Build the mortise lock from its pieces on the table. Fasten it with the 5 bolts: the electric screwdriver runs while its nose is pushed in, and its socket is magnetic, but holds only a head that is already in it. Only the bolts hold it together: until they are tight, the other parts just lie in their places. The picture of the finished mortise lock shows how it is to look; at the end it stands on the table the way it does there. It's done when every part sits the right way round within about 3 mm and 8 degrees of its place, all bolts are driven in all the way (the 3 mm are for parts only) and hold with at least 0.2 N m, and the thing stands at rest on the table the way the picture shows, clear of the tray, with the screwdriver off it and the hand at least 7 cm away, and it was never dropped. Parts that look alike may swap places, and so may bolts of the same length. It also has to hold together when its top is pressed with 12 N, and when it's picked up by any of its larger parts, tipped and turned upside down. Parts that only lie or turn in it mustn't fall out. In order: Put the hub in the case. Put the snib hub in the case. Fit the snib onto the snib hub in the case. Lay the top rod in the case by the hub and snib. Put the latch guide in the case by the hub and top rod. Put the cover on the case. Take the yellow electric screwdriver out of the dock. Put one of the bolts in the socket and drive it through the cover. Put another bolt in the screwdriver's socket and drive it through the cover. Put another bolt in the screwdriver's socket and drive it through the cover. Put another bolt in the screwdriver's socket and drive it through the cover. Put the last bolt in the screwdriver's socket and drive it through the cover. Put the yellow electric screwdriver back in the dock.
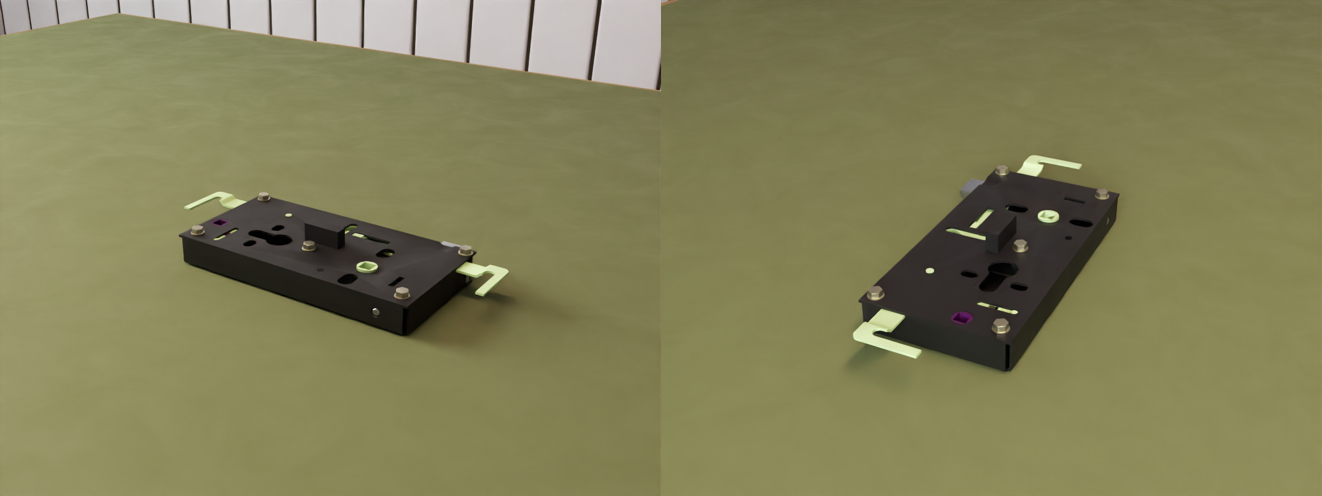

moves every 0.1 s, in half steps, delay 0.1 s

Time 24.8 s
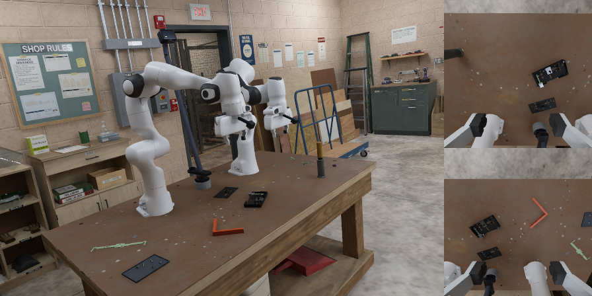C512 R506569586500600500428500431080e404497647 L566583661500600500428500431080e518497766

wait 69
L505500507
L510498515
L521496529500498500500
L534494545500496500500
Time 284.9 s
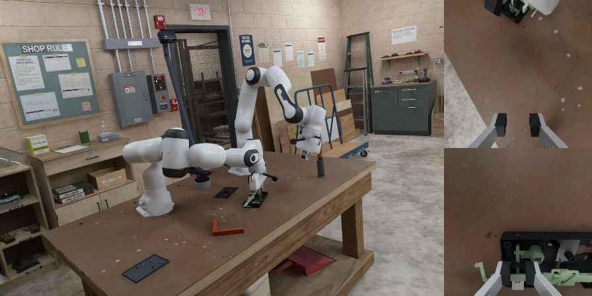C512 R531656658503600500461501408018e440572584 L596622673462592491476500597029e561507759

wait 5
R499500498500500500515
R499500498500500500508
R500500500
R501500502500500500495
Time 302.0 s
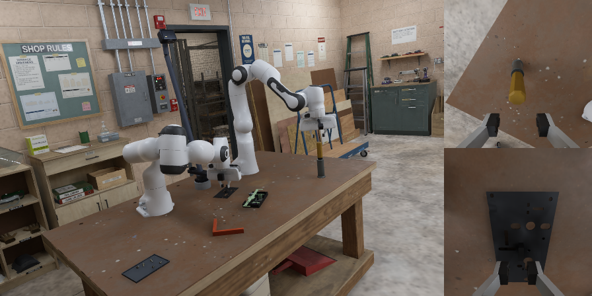C512 R484654688497600500591503459022e438569584 L627601705500600500401500511047e537498764

R503520498
R500510500
R500506500
R500506500
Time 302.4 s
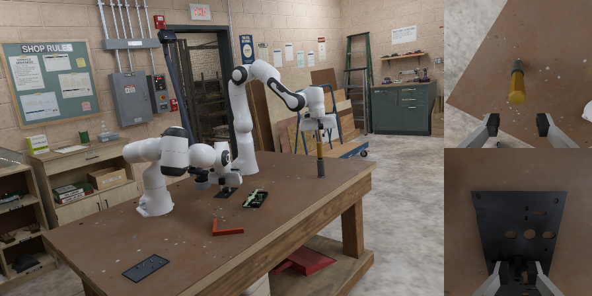C512 R485659687497600500591503459022e439571584 L627601705500600500401500511047e537498764

R500504500
hold
hold
hold
hold
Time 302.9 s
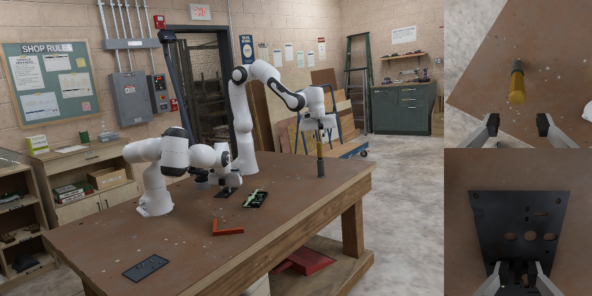C512 R485660687497600500591503459022e439571584 L627601705500600500401500511047e537498764

hold
R500500500499500498493
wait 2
R500500500501500502494
hold
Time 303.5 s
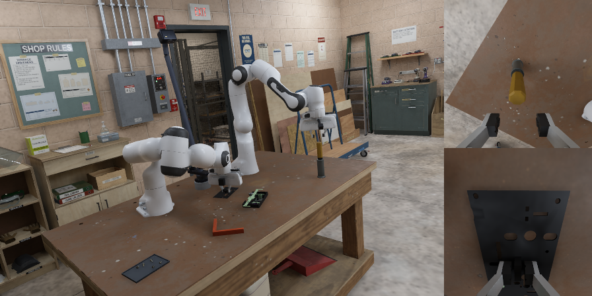C512 R485660687498600499591502459009e439571584 L627601705500600500401500511047e537498764

R500500500500502500497
hold
hold
hold
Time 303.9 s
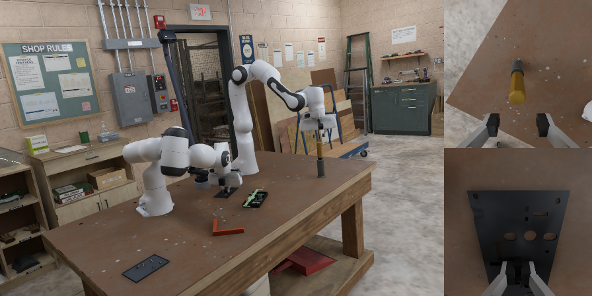C512 R485660687497600499591502458007e439571584 L627601705500600500401500511047e537498764

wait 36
R500498500
R500494500
R500488500
R502482499
R505476497e495496496
R511472495
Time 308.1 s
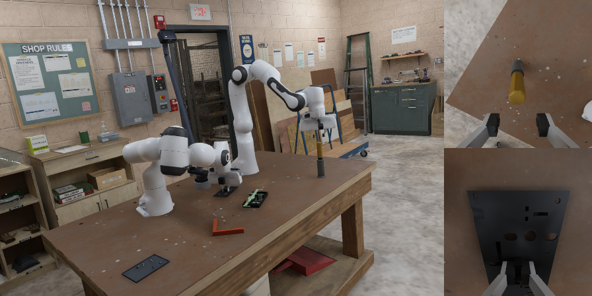C512 R485657687497600499591502458007e438569584 L627601705500600500401500511047e537498764

R521470485500498500500
R534472471
R549474458
R562476449e480496489
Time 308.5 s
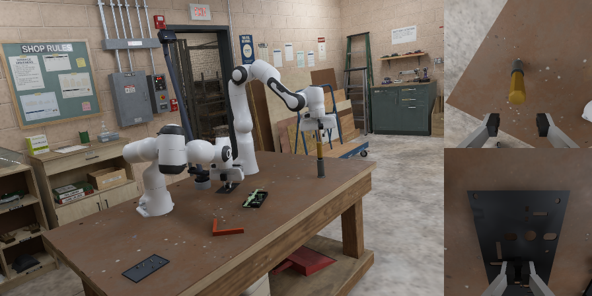C512 R490651683497600499591502459007e435567582 L627601705500600500401500511047e537498764

R574480438502498499500
R576482434
R580484429e489498495
R578486430499498498500
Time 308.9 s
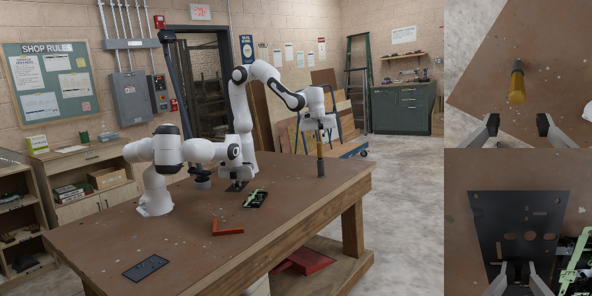C512 R506647670497600500592502460007e432566580 L627601705500600500401500511047e537498764

R572492432
R566496437500498497500e499508498
R553504446
R541512457
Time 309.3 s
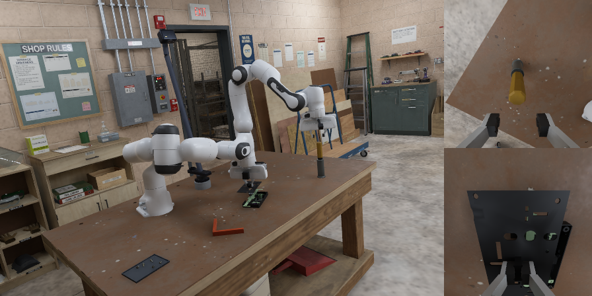C512 R521646655498600501592502462007e432568580 L627601705500600500401500511047e537498764

R525518473
R511522485
R505516497
R503510500
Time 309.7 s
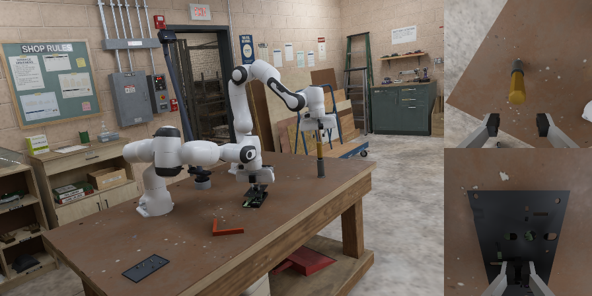C512 R525650650498600501592502462007e433569581 L627601705500600500401500511047e537498764

R500504500
hold
hold
R500500500
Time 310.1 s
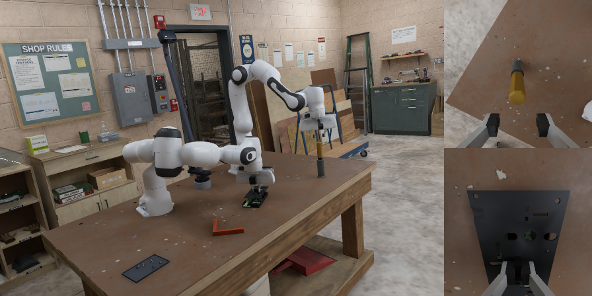C512 R526651650499600500592501462007e433570581 L627601705500600500401500511047e537498764

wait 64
R497502492
R493506483
R490508475
R488506476499500498500
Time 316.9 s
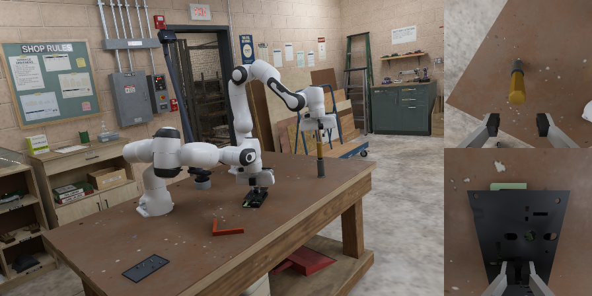C512 R525652648499600500592501462007e432570580 L627601705500600500401500511047e537498764

R489506478
R493506483
R496508488500502500500e492508496
R499508496
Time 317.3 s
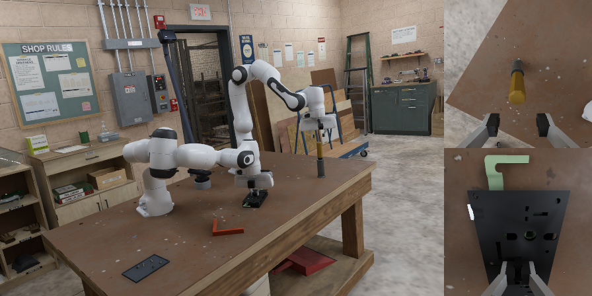C512 R523654643500600500592500461007e428570578 L627601705500600500401500511047e537498764

R500506500
R501502502
hold
R498502501
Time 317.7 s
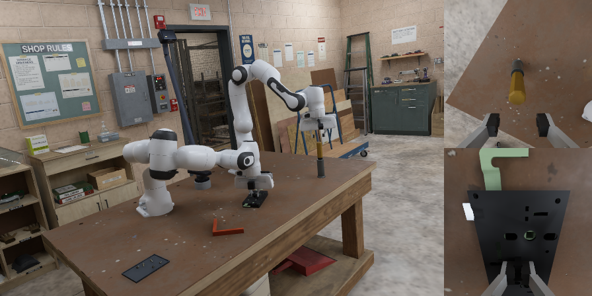C512 R523655643500600500592500461007e428571578 L627601705500600500401500511047e537498764

R499502498
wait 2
R500502500
R498502501
R498502501500498500500
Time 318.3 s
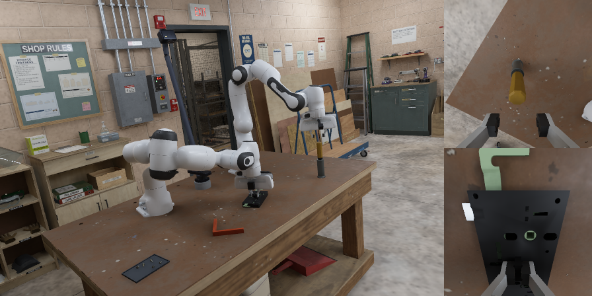C512 R523655643499600500592500461007e428571578 L627601705500600500401500511047e537498764

R501502502
hold
R503502500500500500500
hold
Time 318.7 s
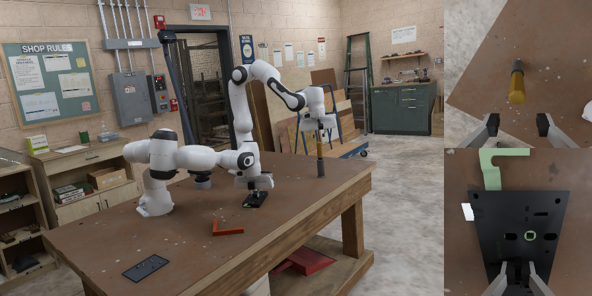C512 R523655643499600500592500462007e428571578 L627601705500600500401500511047e537498764

R499502498500502500500
hold
hold
hold
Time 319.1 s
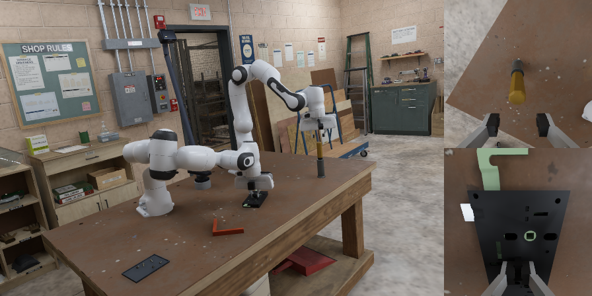C512 R523655643500600500592500461007e428571578 L627601705500600500401500511047e537498764

hold
R503502500
R501500502
R500500503500498500500
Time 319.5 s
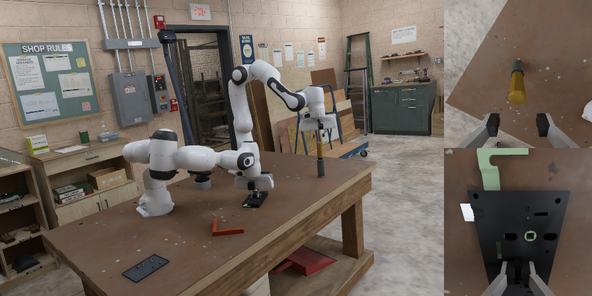C512 R523656643500600500592500461007e428571578 L627601705500600500401500511047e537498764

hold
R498500501
R500500500
R500500497
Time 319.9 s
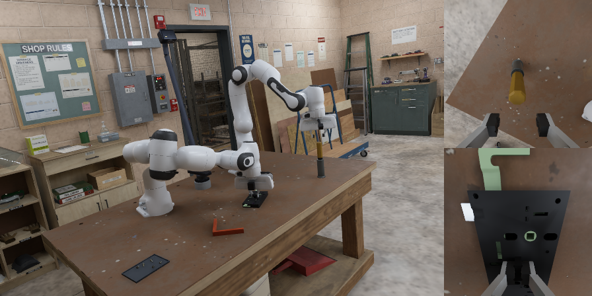C512 R523656643500600500592500461007e428571578 L627601705500600500401500511047e537498764

R502500499498500501500
hold
R501500502
R500502503499502498500
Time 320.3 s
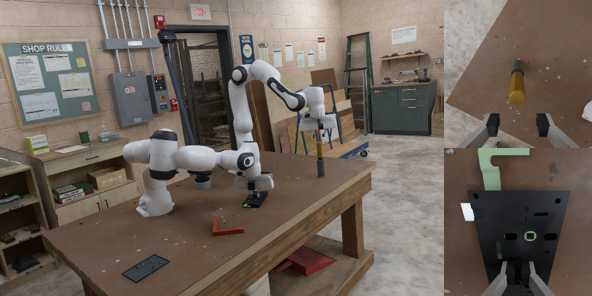C512 R523656643499600500592501461007e428571578 L627601705500600500401500511047e537498764

hold
R501502502
hold
R500502500498498501500
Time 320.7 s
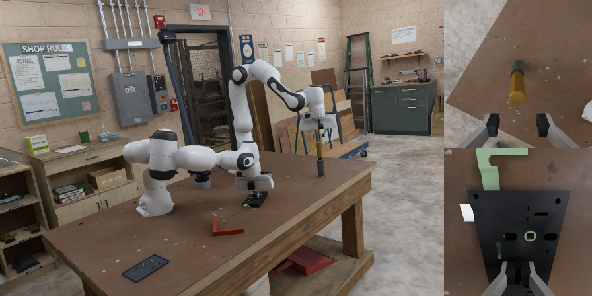C512 R523656643500600500592500461007e428571578 L627601705500600500401500511047e537498764

hold
hold
hold
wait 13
R500500500500500503500
